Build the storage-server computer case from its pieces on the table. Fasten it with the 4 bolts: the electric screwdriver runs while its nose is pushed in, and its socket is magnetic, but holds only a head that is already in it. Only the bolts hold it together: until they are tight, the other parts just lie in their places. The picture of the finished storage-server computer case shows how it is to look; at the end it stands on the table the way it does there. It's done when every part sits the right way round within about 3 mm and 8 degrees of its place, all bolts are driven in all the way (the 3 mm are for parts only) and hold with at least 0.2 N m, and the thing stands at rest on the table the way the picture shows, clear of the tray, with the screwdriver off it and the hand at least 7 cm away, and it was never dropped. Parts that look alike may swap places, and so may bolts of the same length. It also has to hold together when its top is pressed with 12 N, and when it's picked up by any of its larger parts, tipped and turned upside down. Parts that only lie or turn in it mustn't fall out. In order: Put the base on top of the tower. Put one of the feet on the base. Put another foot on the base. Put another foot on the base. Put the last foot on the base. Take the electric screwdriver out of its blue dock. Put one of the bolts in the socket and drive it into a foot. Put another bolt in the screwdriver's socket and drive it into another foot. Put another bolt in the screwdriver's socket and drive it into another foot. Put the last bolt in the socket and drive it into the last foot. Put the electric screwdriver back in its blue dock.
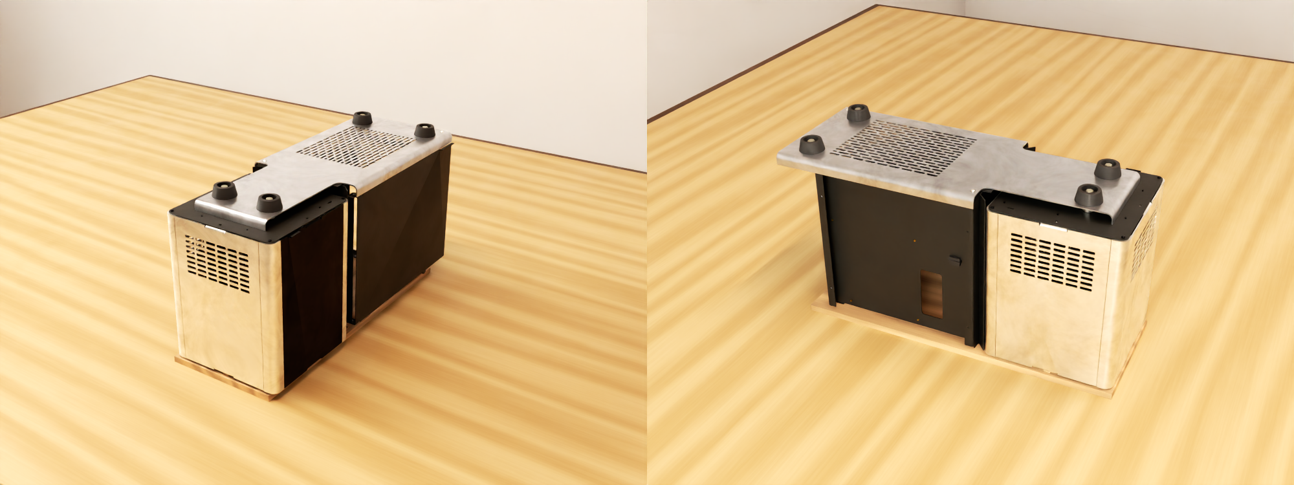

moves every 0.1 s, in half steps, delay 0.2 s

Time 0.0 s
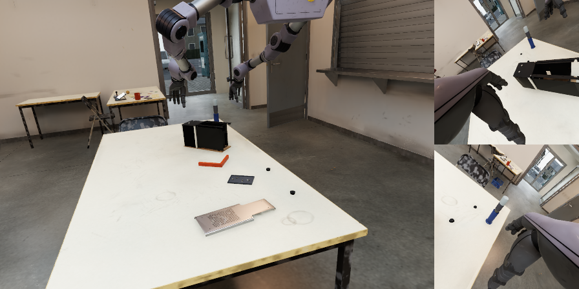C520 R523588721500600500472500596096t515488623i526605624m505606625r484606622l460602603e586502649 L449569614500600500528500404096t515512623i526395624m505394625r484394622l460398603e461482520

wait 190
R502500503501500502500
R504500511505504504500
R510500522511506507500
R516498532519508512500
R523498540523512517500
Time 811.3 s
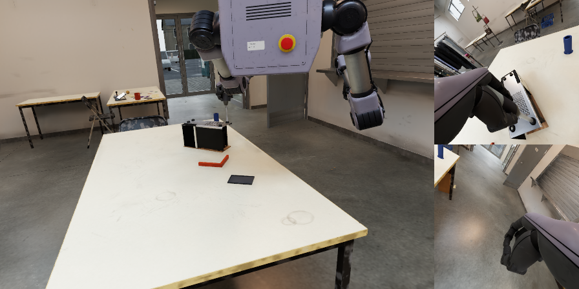C520 R652574579500600501524499597000t516541608i521551608m505544569r489541561l473538555e628569489 L506574657498600500591502458025t514482624i521443627m505442625r488457556l472460550e517543567

hold
hold
hold
hold
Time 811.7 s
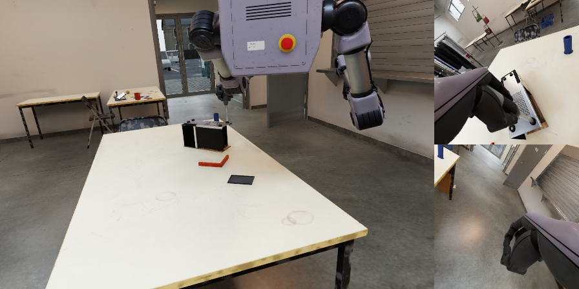C520 R652574579500600501524499597000t516541608i521551608m505544569r489541561l473538555e628569489 L506574657498600500591502458025t514482624i521443627m505442625r488457556l472460550e517543567

hold
hold
hold
hold
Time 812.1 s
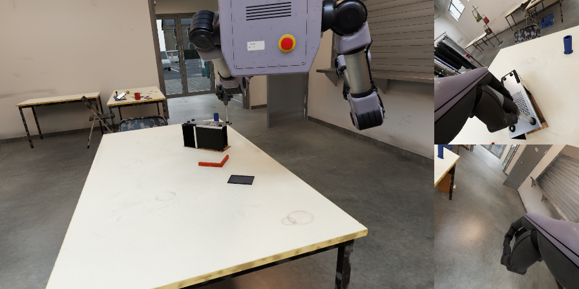C520 R652574579500600501524499597000t516541608i521551608m505544569r489541561l473538555e628569489 L506574657498600500591502458025t514482624i521443627m505442625r488457556l472460550e517543567

hold
hold
hold
hold
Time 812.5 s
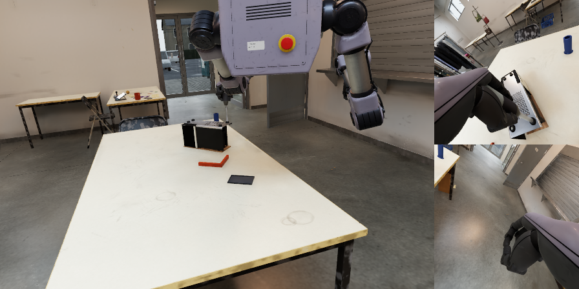C520 R652574579500600501524499597000t516541608i521551608m505544569r489541561l473538555e628569489 L506574657498600500591502458025t514482624i521443627m505442625r488457556l472460550e517543567

hold
hold
hold
hold
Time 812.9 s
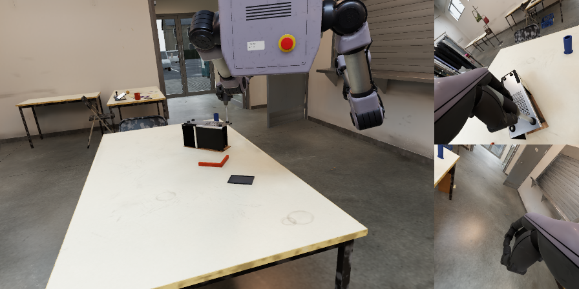C520 R652574579500600501524499597000t516541608i521551608m505544569r489541561l473538555e628569489 L506574657498600500591502458025t514482624i521443627m505442625r488457556l472460550e517543567

hold
hold
hold
hold
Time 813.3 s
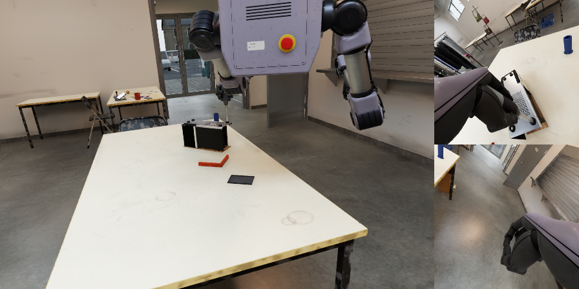C520 R652574579500600501524499597000t516541608i521551608m505544569r489541561l473538555e628569489 L506574657498600500591502458025t514482624i521443627m505442625r488457556l472460550e517543567

hold
hold
hold
hold
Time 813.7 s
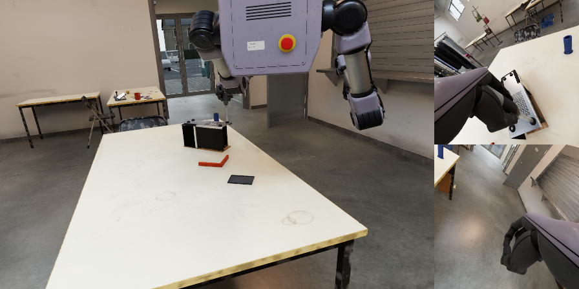C520 R652574579500600501524499597000t516541608i521551608m505544569r489541561l473538555e628569489 L506574657498600500591502458025t514482624i521443627m505442625r488457556l472460550e517543567

hold
hold
hold
hold
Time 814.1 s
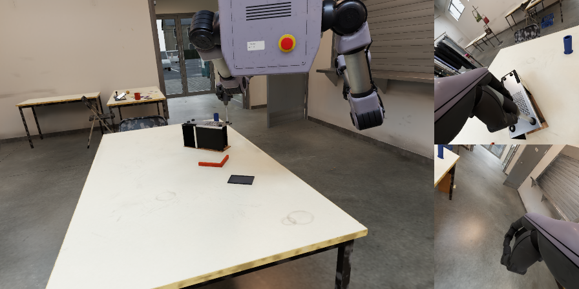C520 R652574579500600501524499597000t516541608i521551608m505544569r489541561l473538555e628569489 L506574657498600500591502458025t514482624i521443627m505442625r488457556l472460550e517543567

hold
hold
hold
hold
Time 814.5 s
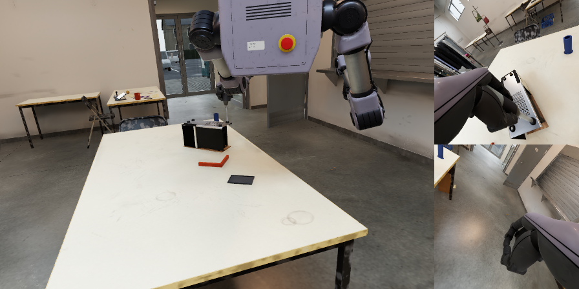C520 R652574579500600501524499597000t516541608i521551608m505544569r489541561l473538555e628569489 L506574657498600500591502458025t514482624i521443627m505442625r488457556l472460550e517543567

hold
hold
hold
hold
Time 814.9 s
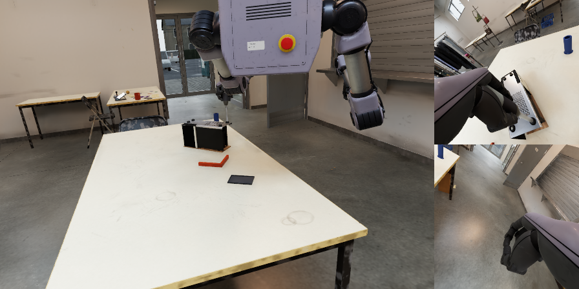C520 R652574579500600501524499597000t516541608i521551608m505544569r489541561l473538555e628569489 L506574657498600500591502458025t514482624i521443627m505442625r488457556l472460550e517543567

hold
hold
hold
hold
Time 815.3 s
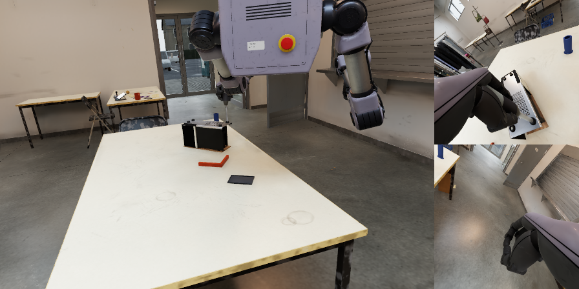C520 R652574579500600501524499597000t516541608i521551608m505544569r489541561l473538555e628569489 L506574657498600500591502458025t514482624i521443627m505442625r488457556l472460550e517543567

hold
hold
hold
hold
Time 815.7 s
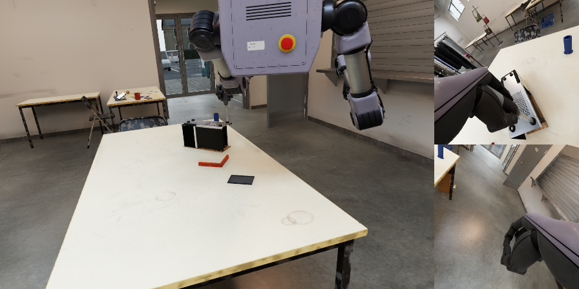C520 R652574579500600501524499597000t516541608i521551608m505544569r489541561l473538555e628569489 L506574657498600500591502458025t514482624i521443627m505442625r488457556l472460550e517543567

hold
hold
hold
hold
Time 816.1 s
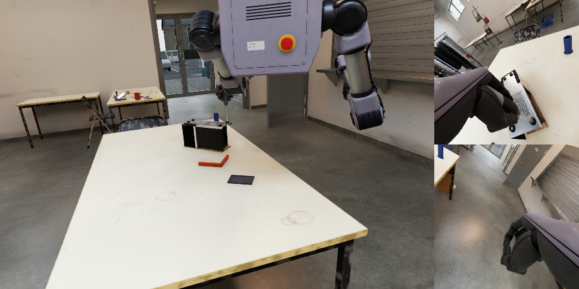C520 R652574579500600501524499597000t516541608i521551608m505544569r489541561l473538555e628569489 L506574657498600500591502458025t514482624i521443627m505442625r488457556l472460550e517543567

hold
hold
hold
Lt506455483
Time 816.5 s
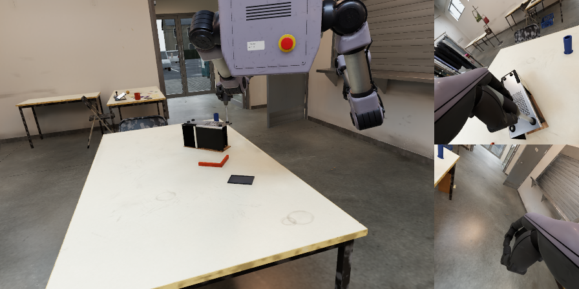C520 R652574579500600501524499597000t516541608i521551608m505544569r489541561l473538555e628569489 L506574657498600500591502458025t514482624i521443627m505442625r488457556l472460550e517543567

hold
hold
hold
hold
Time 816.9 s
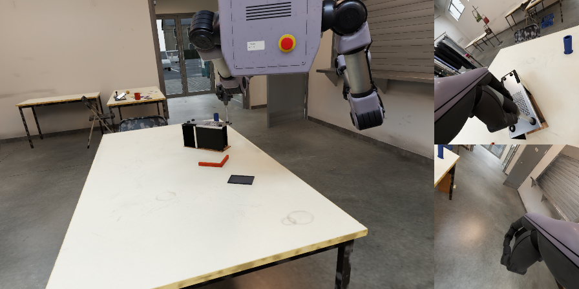C520 R652574579500600501524499597000t516541608i521551608m505544569r489541561l473538555e628569489 L506574657498600500591502458025t515482624i521443627m505442625r488457556l472460550e517543567

hold
hold
hold
hold
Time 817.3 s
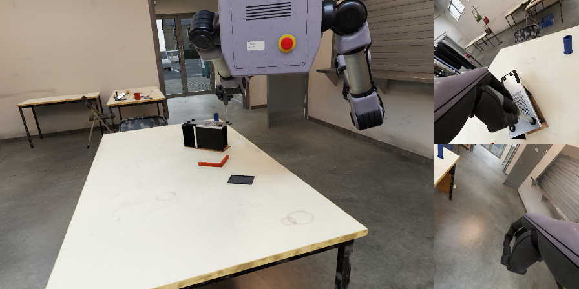C520 R652574579500600501524499597000t516541608i521551608m505544569r489541561l473538555e628569489 L506574657498600500591502458025t515482624i521443627m505442625r488457556l472460550e517543567

hold
hold
hold
hold
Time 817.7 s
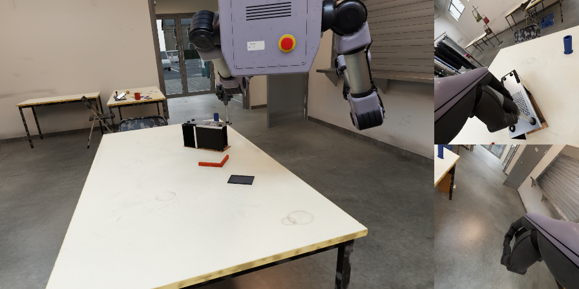C520 R652574579500600501524499597000t516541608i521551608m505544569r489541561l473538555e628569489 L506574657498600500591502458025t515482624i521443627m505442625r488457556l472460550e517543567

Lt505455483
hold
hold
hold
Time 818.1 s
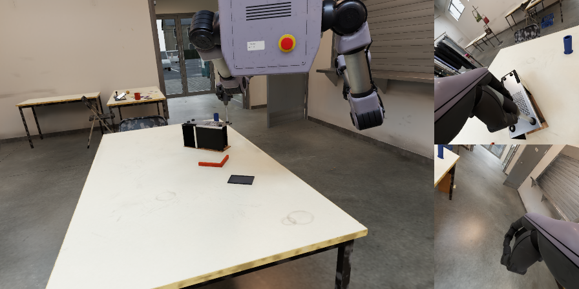C520 R652574579500600501524499597000t516541608i521551608m505544569r489541561l473538555e628569489 L506574657498600500591502458025t515482624i521443627m505442625r488457556l472460550e517543567

hold
hold
hold
hold
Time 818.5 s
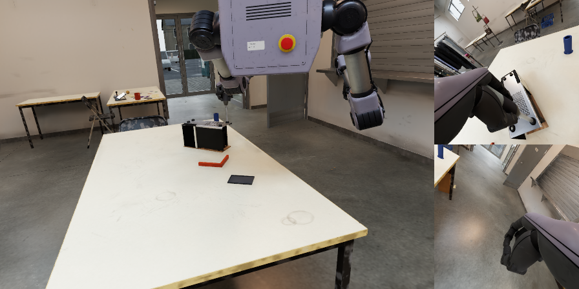C520 R652574579500600501524499597000t516541608i521551608m505544569r489541561l473538555e628569489 L506574657498600500591502458025t515482624i521443627m505442625r488457556l472460550e517543567

hold
hold
hold
hold
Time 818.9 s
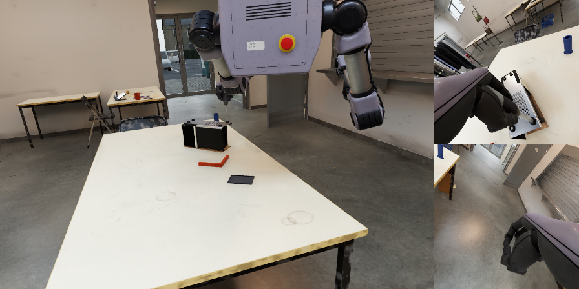C520 R652574579500600501524499597000t516541608i521551608m505544569r489541561l473538555e628569489 L506574657498600500591502458025t515482624i521443627m505442625r488457556l472460550e517543567

hold
hold
hold
hold
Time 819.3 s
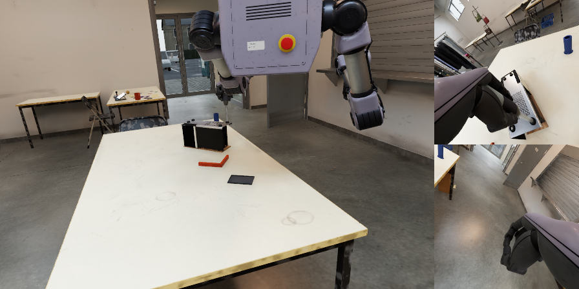C520 R652574579500600501524499597000t516541608i521551608m505544569r489541561l473538555e628569489 L506574657498600500591502458025t515482624i521443627m505442625r488457556l472460550e517543567

hold
hold
hold
hold
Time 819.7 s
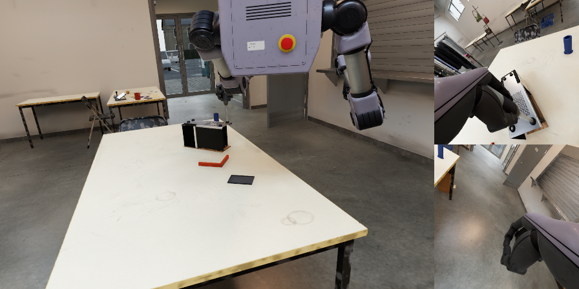C520 R652574579500600501524499597000t516541608i521551608m505544569r489541561l473538555e628569489 L506574657498600500591502458025t515482624i521443627m505442625r488457556l472460550e517543567

hold
hold
hold
hold
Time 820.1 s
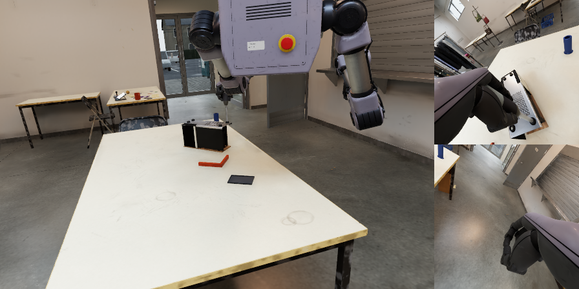C520 R652574579500600501524499597000t516541608i521551608m505544569r489541561l473538555e628569489 L506574657498600500591502458025t515482624i521443627m505442625r488457556l472460550e517543567

hold
hold
hold
hold
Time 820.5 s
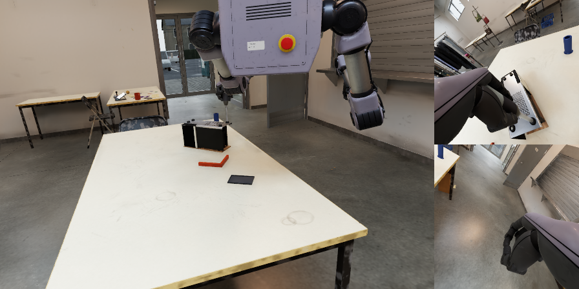C520 R652574579500600501524499597000t516541608i521551608m505544569r489541561l473538555e628569489 L506574657498600500591502458025t515482624i521443627m505442625r488457556l472460550e517543567

hold
hold
hold
hold
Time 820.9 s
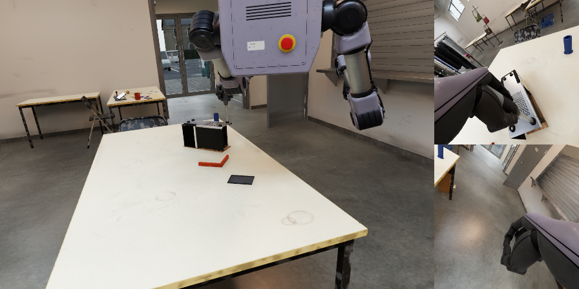C520 R652574579500600501524499597000t516541608i521551608m505544569r489541561l473538555e628569489 L506574657498600500591502458025t515482624i521443627m505442625r488457556l472460550e517543567

hold
hold
hold
hold
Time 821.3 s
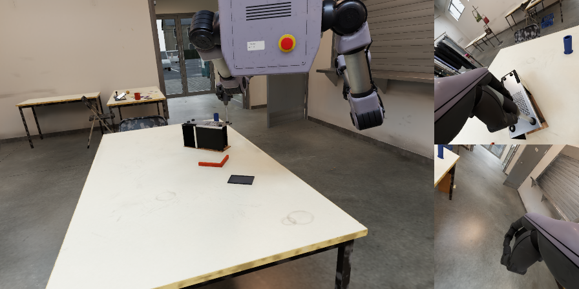C520 R652574579500600501524499597000t516541608i521551608m505544569r489541561l473538555e628569489 L506574657498600500591502458025t515482624i521443627m505442625r488457556l472460550e517543567

hold
hold
hold
hold
